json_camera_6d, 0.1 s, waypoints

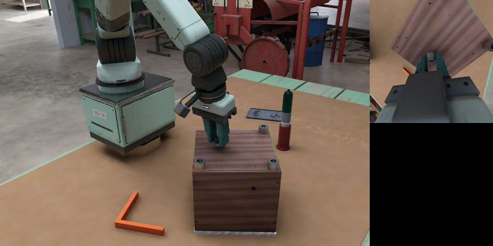R 82 37 847, 17 81 56, 75 26 -61, 25. Camera 634, -4 -89 -45
{"arm": {"position": [0.082, 0.037, 0.847], "rotation": [0.638, -0.528, 0.560, 0.750, 0.264, -0.606], "gripper": 0.025}}

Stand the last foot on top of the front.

{"arm": {"position": [0.085, 0.034, 0.848], "rotation": [0.660, -0.323, 0.678, 0.751, 0.260, -0.607], "gripper": 0.000}}
